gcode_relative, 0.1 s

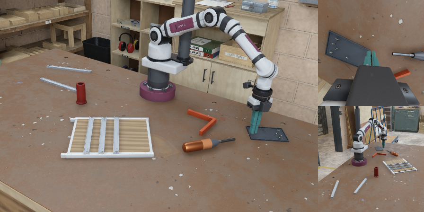R 122 503 46, 0 -1 -100, 80 -60 1, 2. Camera 1260 738 690, -77 -44 -46, -52 85 6

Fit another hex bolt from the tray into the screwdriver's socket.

G91 G1 X3.5 Y-2.2 Z1.2 A-0.2 B-0.2 C6.6 S0.0
